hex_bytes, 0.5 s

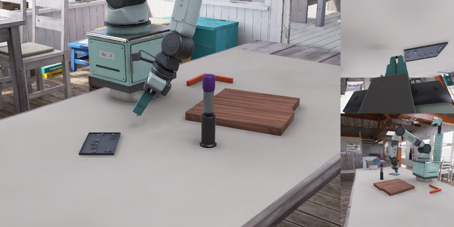R -101 512 1437, -53 85 -1, -1 -2 -100, 6. Camera 583, -1 34 94, 100 1 0

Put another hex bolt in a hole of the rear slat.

C0F50054E7E4E827C6FFD
